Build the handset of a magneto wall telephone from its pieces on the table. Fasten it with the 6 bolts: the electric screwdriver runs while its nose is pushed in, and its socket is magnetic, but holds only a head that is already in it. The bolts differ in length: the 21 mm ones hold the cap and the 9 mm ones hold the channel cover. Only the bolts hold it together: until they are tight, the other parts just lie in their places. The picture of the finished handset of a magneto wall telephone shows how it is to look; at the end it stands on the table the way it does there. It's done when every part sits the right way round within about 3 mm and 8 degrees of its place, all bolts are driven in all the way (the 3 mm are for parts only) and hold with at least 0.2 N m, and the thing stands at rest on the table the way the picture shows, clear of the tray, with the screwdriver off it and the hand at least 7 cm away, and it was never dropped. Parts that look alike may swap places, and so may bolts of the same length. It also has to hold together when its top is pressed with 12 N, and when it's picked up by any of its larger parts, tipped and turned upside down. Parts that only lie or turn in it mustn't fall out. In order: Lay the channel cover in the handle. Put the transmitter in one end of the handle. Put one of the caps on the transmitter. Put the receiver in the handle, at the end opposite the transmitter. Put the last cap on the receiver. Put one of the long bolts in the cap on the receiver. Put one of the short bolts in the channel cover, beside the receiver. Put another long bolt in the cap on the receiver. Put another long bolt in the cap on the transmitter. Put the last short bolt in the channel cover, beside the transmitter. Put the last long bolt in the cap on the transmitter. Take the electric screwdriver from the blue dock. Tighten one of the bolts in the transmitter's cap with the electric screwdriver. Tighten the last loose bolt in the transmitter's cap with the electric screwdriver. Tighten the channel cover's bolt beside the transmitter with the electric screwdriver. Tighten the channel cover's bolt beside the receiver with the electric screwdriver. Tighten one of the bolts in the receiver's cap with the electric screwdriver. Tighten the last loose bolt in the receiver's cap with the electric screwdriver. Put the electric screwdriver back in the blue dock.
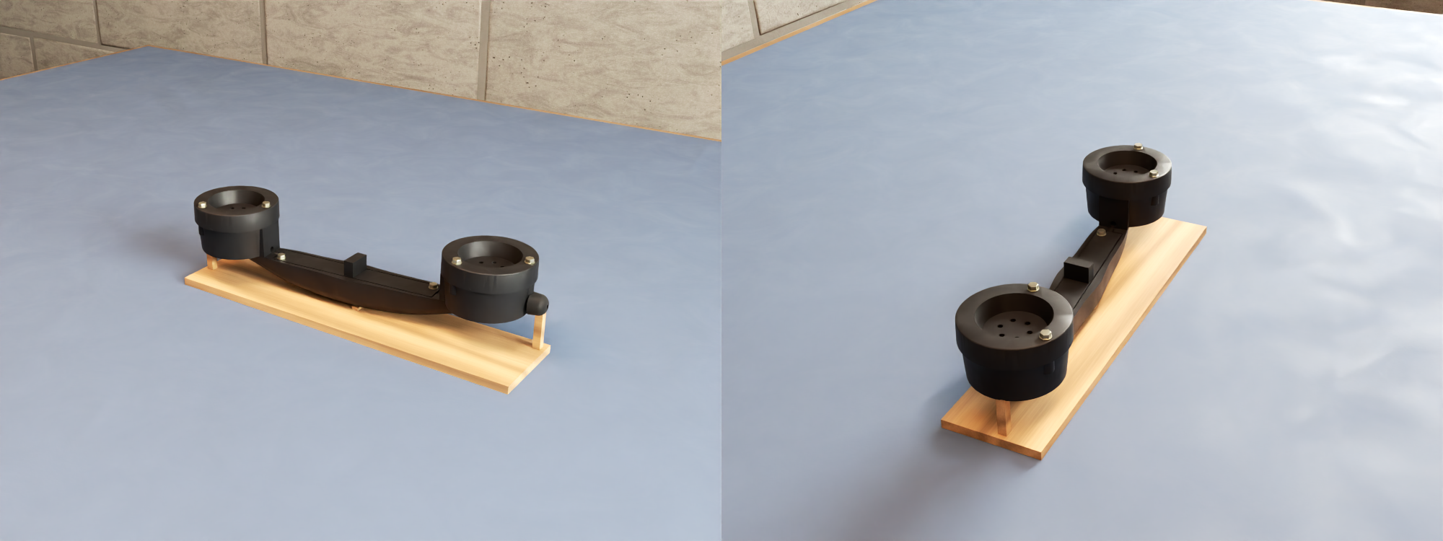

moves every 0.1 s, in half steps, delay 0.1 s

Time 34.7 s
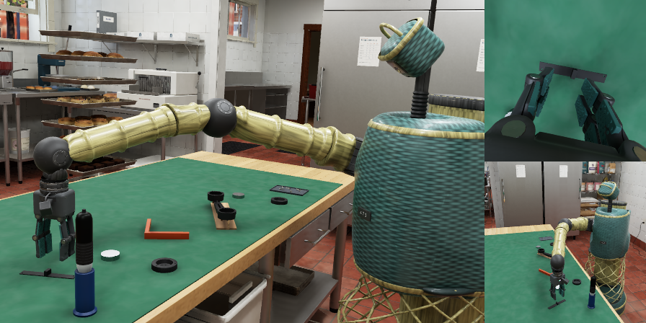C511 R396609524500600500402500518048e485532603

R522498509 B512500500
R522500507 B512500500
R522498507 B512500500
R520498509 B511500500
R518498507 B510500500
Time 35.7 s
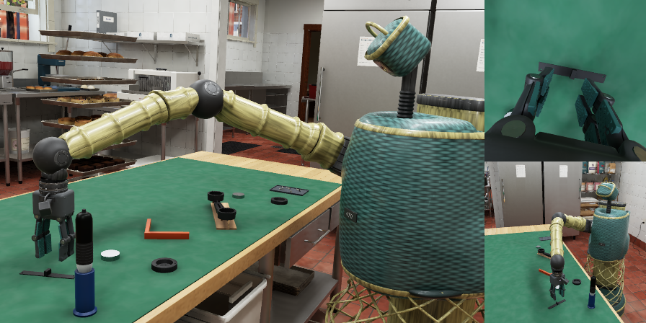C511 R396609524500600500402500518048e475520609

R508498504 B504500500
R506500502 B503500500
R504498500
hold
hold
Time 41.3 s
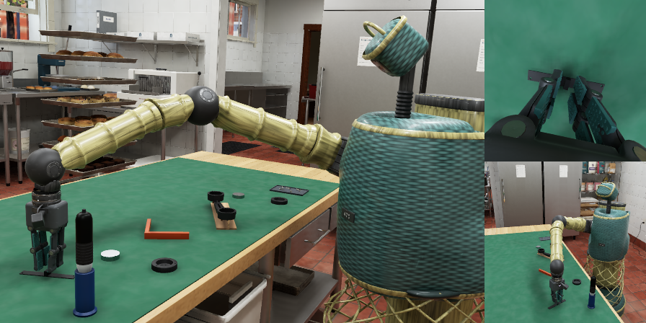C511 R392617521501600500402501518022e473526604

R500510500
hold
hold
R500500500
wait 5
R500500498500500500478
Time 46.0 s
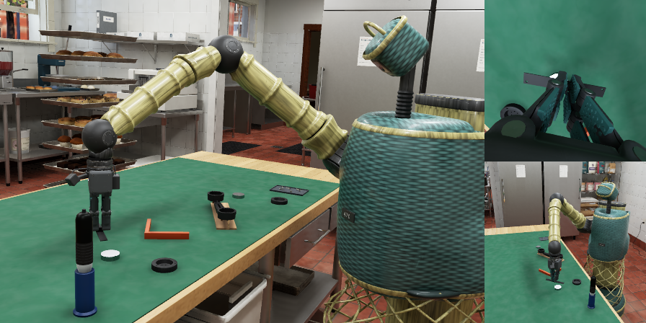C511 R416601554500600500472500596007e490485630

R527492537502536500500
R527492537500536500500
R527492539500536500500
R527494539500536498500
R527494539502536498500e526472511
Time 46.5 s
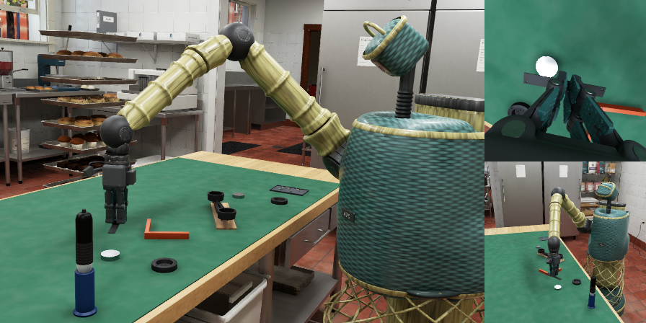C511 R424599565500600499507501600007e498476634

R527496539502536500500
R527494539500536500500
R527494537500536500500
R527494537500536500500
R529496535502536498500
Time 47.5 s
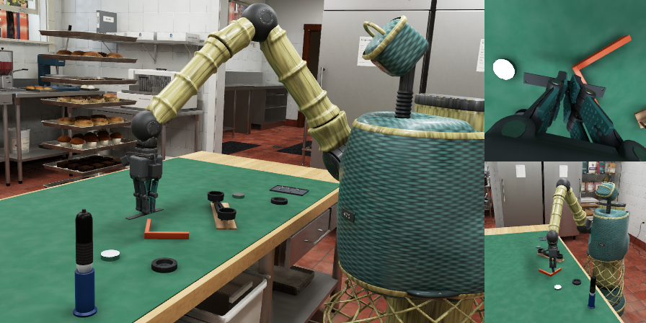C511 R440597586500600499570501572007e515460637

R529496539502536498500
R527498537500536498500
R527498535500536500500e530480499
R531498537500536500500
R529498537500536500500
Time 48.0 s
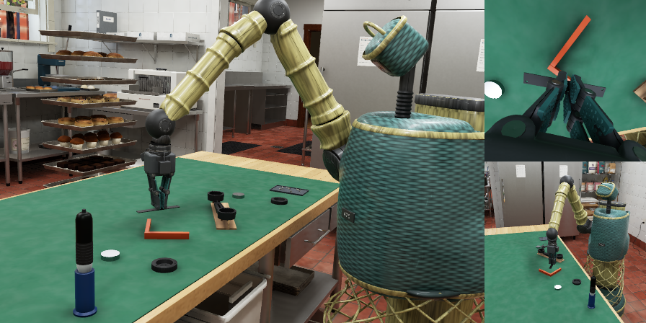C511 R447596596500600499590500543007e524454636

R527500537502536500500
R525500539502536500500
R525500539500536500500
R525500537500536500500e524488497
R527500537502536498500
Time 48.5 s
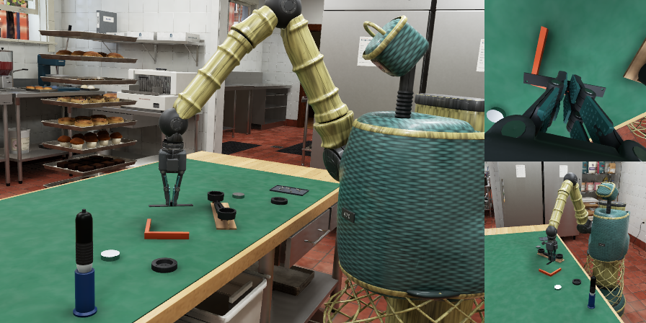C511 R455597607500600499600500510007e532450634

R527500537502536498500
R527500537500536500500
R529500537500536500500
R529502537500536500500
R527502539502536500500
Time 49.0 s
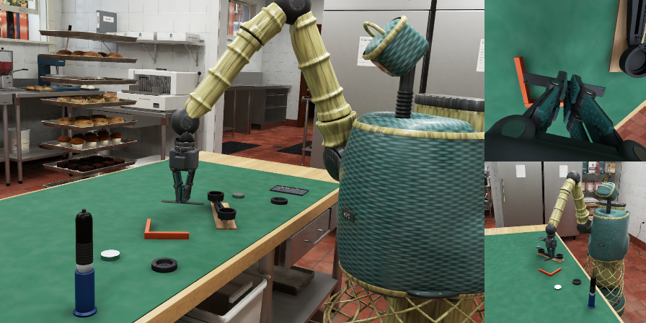C511 R462597618500600499597500475007e538447631

R527500539502536500500e520492493
R527500539500536500500
R527502541500536500500
R529504541502536500500
R529502539502536500500
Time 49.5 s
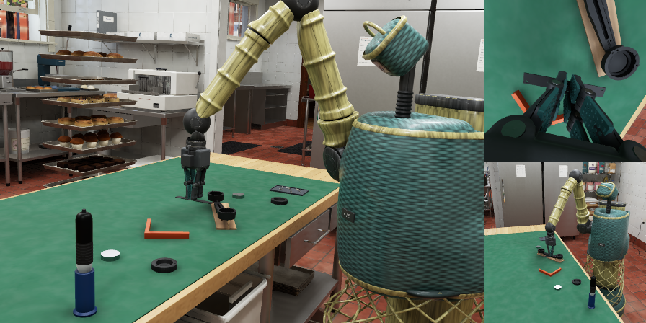C511 R470598629500600500582500443007e544445630

R527502537500536500500
R527504537500538498500
R527506535502536498500
R527504533502536500500
R529502535500536500500e512496496
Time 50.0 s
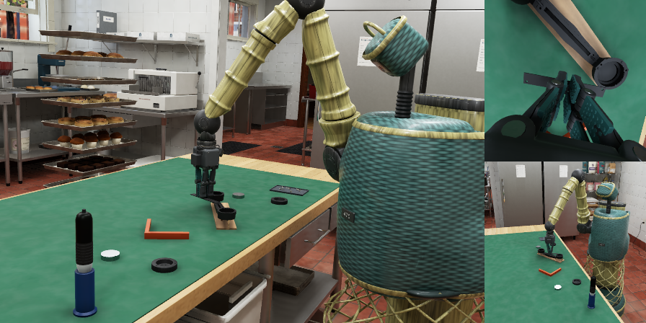C511 R477599639500600500558500418007e547444626

R529502539500536500500
R529506539500536500500
R527506535502536500500
R527506535502536500500
R525504535502534500500e497506470
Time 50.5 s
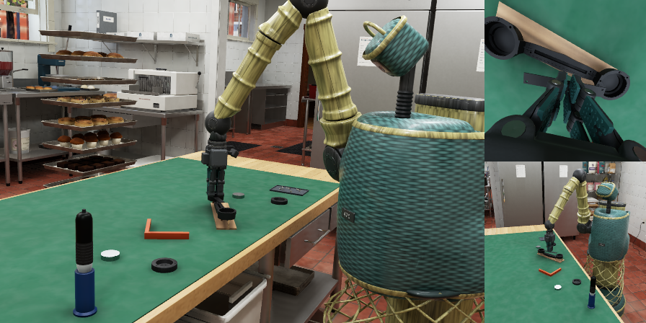C511 R485600649500600500526500403007e549443625

R519504527500524500500
R513502516500516500500
R508502508
R504500502502502498500
hold
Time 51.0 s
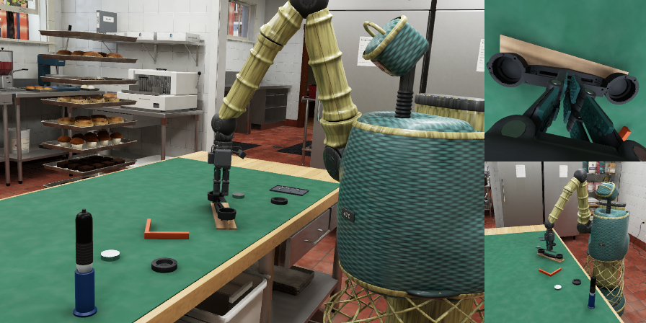C511 R489601654500600500512500401007e549444622

R500500498500500500500
hold
hold
hold
hold
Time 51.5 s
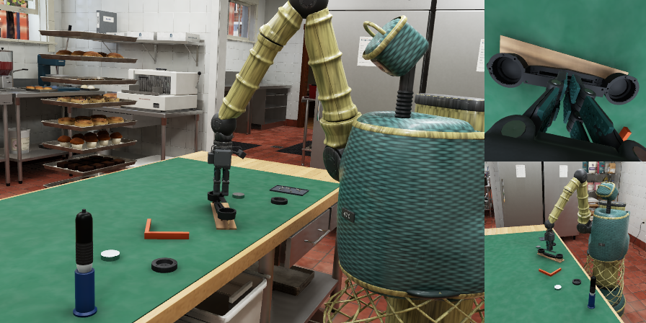C511 R488601654500600500512500401007e549444622

hold
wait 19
R500502500502500496500
R500506500504500492500
R500514500506498488500
R500522500508498486500
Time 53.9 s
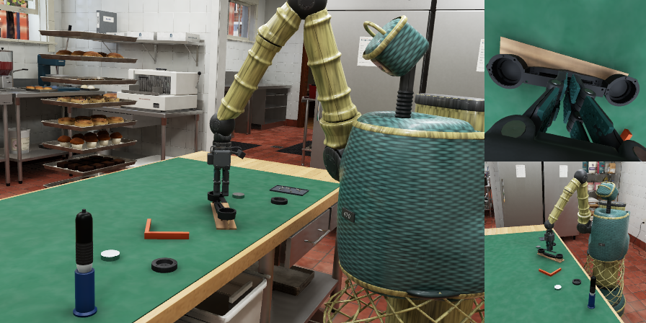C511 R488602654504600502513501401007e544446617

R500526500506498488500
R502528500
R502522502500500498500
R500512502
R500504500
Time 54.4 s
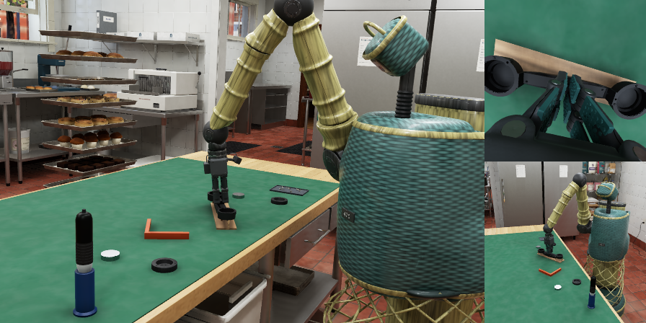C511 R489609654512599505514503401007e536451614

hold
hold
R500500498
hold
R500500500
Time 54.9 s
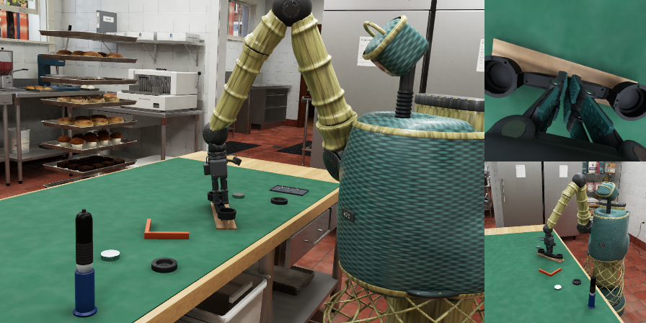C511 R489609654512599505514503401007e536451614

R500502500
R500504500
R500506498
R500504498
R498504500
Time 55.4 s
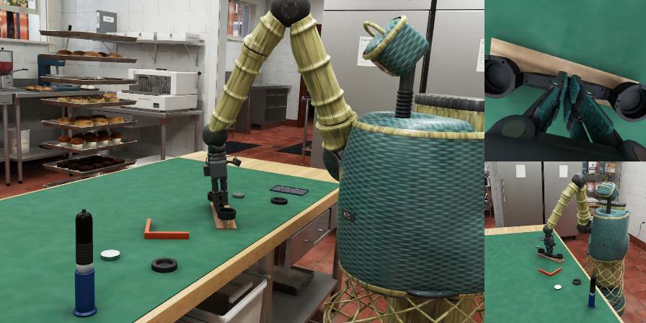C511 R489610654512599505514503401007e535451614

hold
R500504498
R500504498
R500500500
R500500500
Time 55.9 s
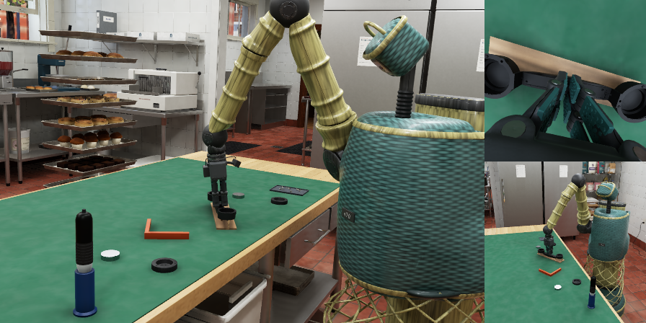C511 R488611654512599505514503401007e534452615

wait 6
R500500498
R500500496
R500500494
R498502496
R498500496
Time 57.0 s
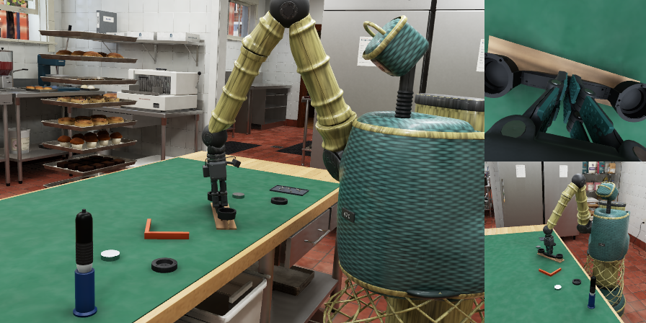C511 R488611653512599505514503401007e534452614

R498500496
hold
R498502500498500500500
hold
R500502500498500500500
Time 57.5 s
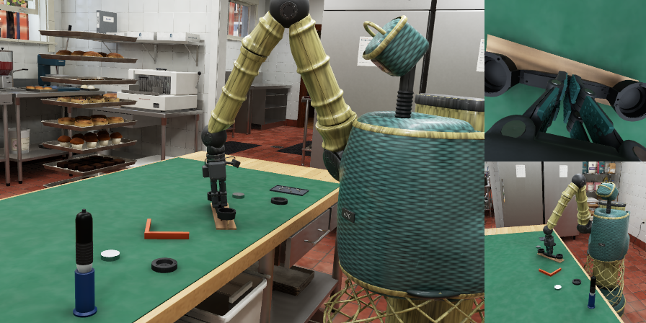C511 R488611653512599504514502401007e534452615

R502502500498500504500
R502502500496500510500
R502502500496500510500
R502502502498500508500
R502502500498500508500
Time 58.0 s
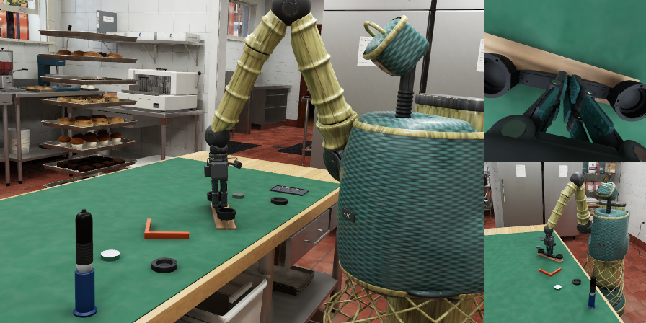C511 R488611653506600502514501401007e536449621

R502502502498500506500
hold
hold
hold
hold
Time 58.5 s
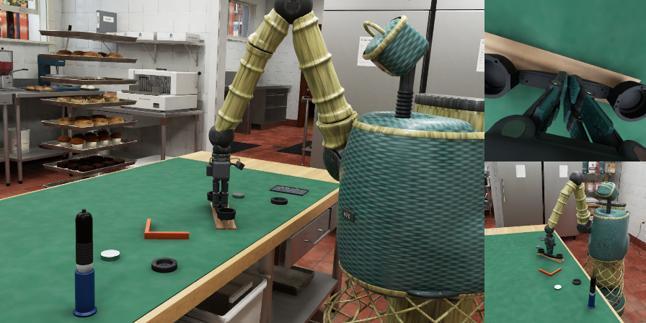C511 R488611653502600501514501401007e537448624

hold
R500502500500500500514
R500502500500500500509
hold
hold
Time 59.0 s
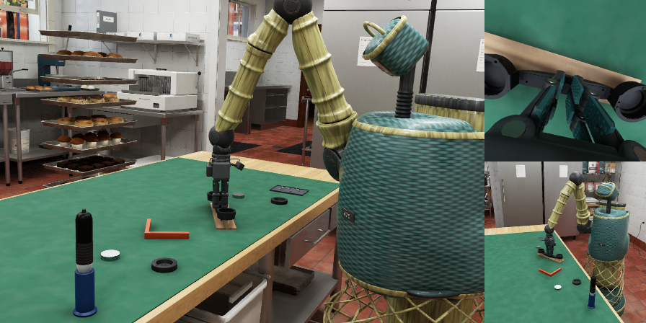C511 R488612653502600501514500401016e537448624

R502496500
R502492500
R500484498500500500509
R500474498
R500468500500500500524
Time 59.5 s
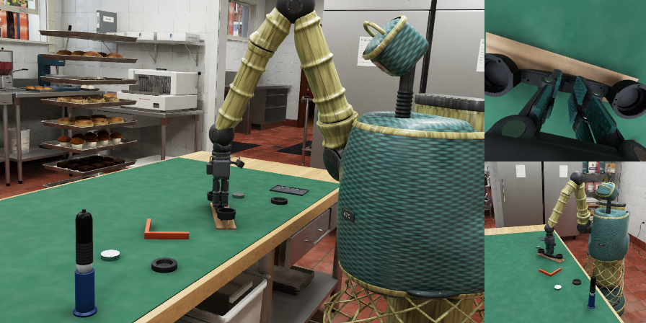C511 R488608653502600501514500401025e541447622

R500468500
R500470500500500500526
R502472500
R502474500500500500527
R500476500e522492495
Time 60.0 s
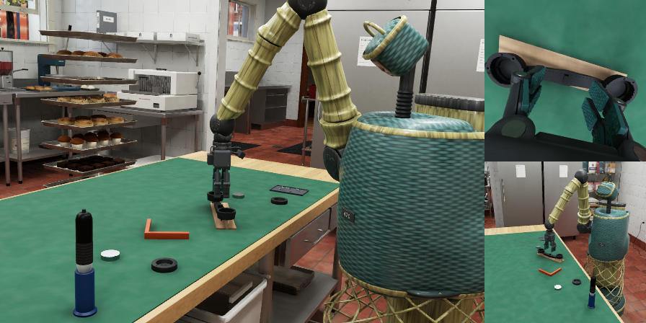C511 R489600653502600501514501401088e549444618

R500478500500500500512
R500484500e512500486
R500492500
hold
R500498500
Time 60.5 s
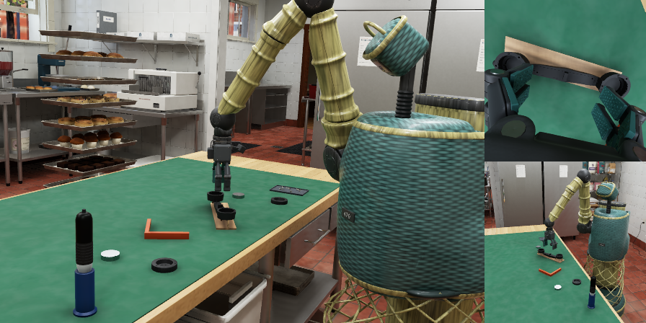C511 R488597653502600501514501401100e552444616

hold
hold
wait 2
R500500500
hold
hold
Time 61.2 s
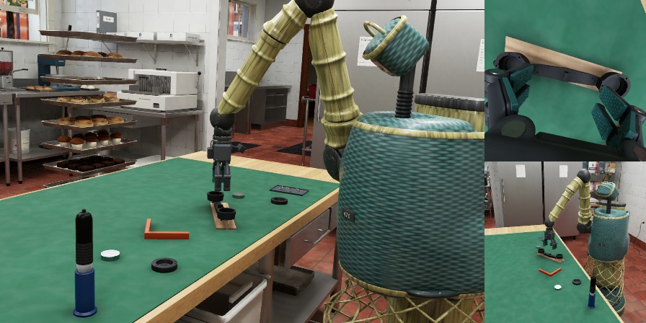C511 R488596653502600501514501401100e552444616

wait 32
R498500496500496500500
R496500492500490500500
R492500486500480500500
R487498480500472500500
R485498475498466502500
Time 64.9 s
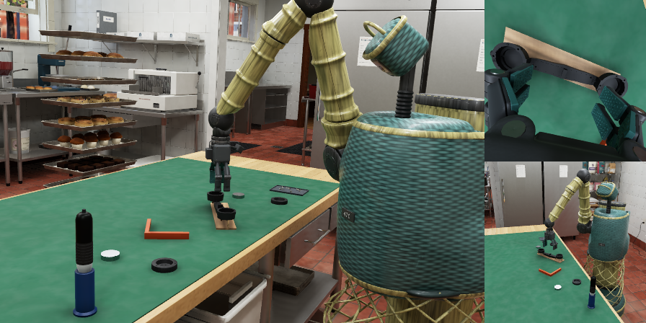C511 R486596650502600501528501404100e552443617

R483500473498464502500
R481500475498464502500
R481500475498464502500
R483500475498464500500
R483500477500464500497
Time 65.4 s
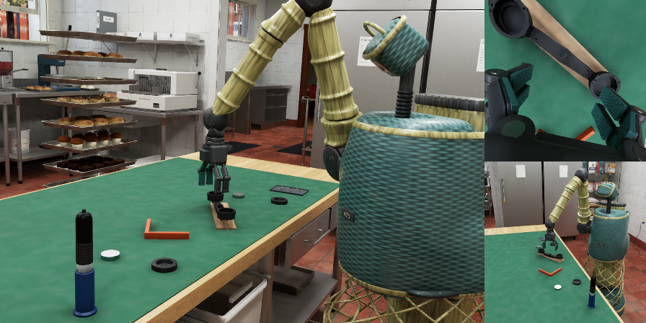C511 R482597643500600500559500419100e551443623

R483502477500464500507
R483502475498464500500
R483502477498464500500
R483502477500464502500e489502524
R483502475500464502500
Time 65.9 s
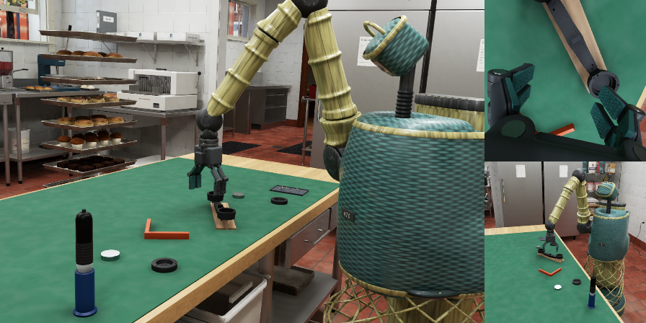C511 R477597637500600500584500445097e548443628

R483500475500466500500
R485500475500464500500
R483502477500464500500
R483502477498464500500
R483502477498464500500
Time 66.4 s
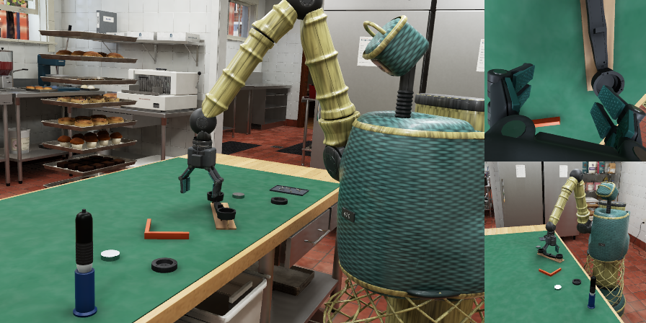C511 R472598630500600500597500477097e545444633

R483504477500464500500e485506525
R483502475500464500496
R483502475500464500500
R483504477500464500500
R485506476500464500500
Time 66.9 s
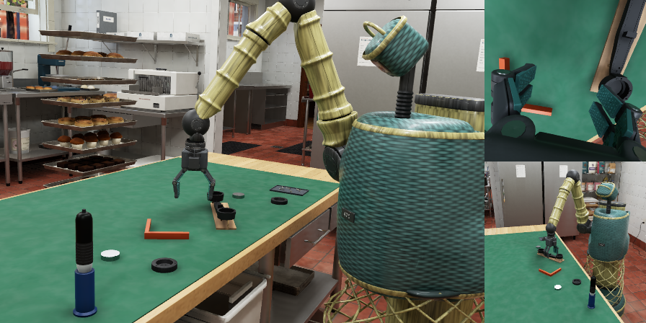C511 R467599623500600500599500512093e540446638

R485506477498464500496
R485504474498466500500
R483502473500466500500
R481502475500464502500e479510519
R483502475500464502500
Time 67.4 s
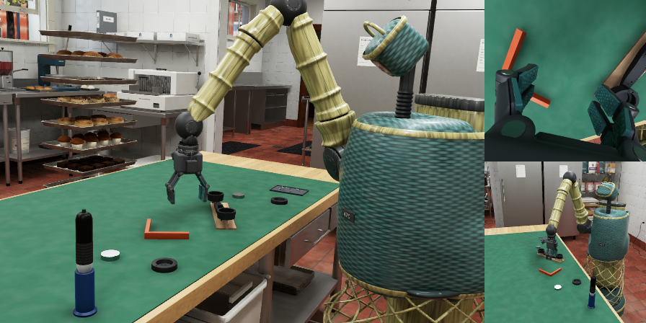C511 R463600616500600500589500545089e534449642

R483502477500464500500
R483504475500464500500
R485504477500464500500
R485504477498464500500
R483502477498464500500e475516525
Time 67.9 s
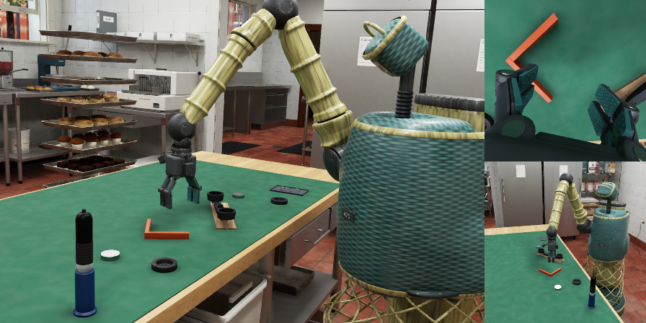C511 R458601610500600500568500573089e528452646

R483504477500464500500
R485506476500464500500
R483504475500464500500
R483504477500464500500e473518519
R485506476500464500500
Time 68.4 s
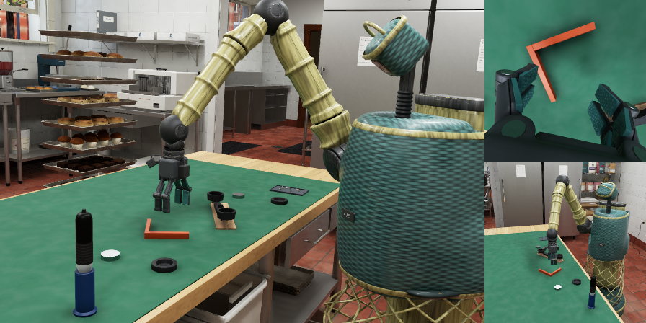C511 R453602603500600501539499592089e521457650

R485504477498464500500
R483502477498464500500
R483504477500464502500
R483506475500466502500
R483506475500466500500
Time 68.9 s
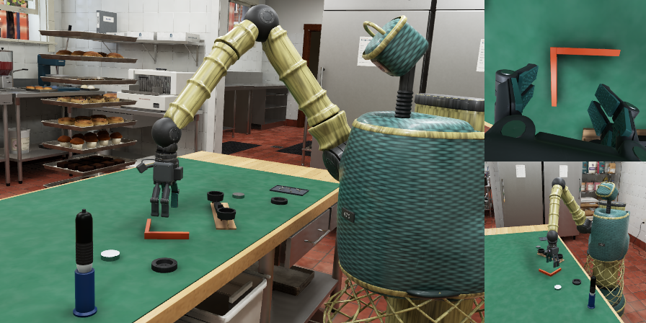C511 R449603597500600500505500600089e514462653

R483506475500464500500e469526517
R483506477500464500500
R483506477498464500500
R485504475498464500500
R485506477500464500500
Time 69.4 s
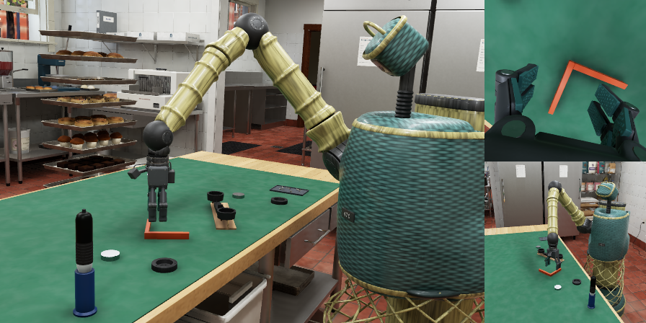C511 R444605590500600500471500596089e506468657

R483506477500464502500
R483506477498464504500
R483506477496464506500
R483506477494466506500
R485506476494466508500e481524521
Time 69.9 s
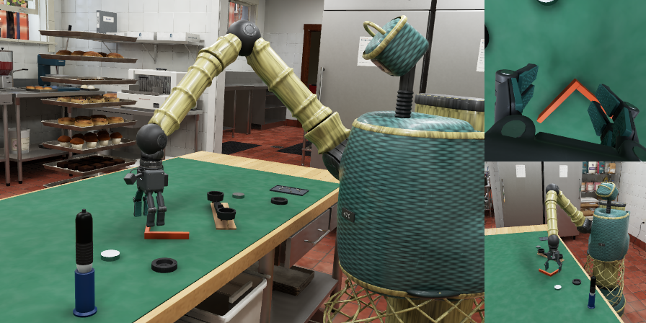C511 R439607584497600498440500580089e500474658

R483506479492464508500
R483506477492464508500
R485508475490466508500
R485506475490466508500
R485506477488466506500
